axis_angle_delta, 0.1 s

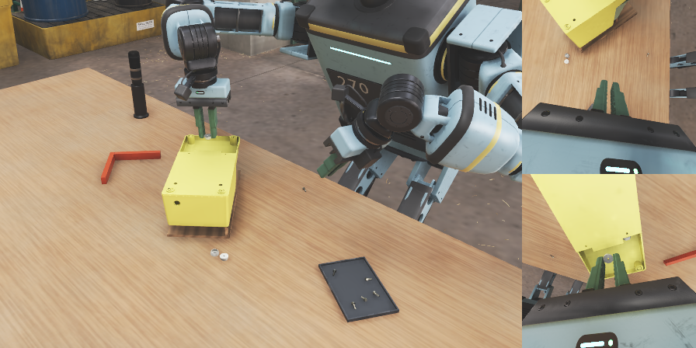R 512 -157 154, -6 0 -100, 61 -79 -4, 16. L 486 165 177, 7 -59 -80, -98 9 -15, 8. Base. Camera 1160 668 656, -61 -61 -51, -71 70 0

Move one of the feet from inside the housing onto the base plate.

right position: 0.1 0.3 1.3; rotation: 0.56 0.09 -0.82 11.5; gripper: 1.1
left position: -1.2 -1.9 3.1; rotation: -0.42 -0.78 -0.46 14.2; gripper: 1.2
base: 0.0 0.0 0.0
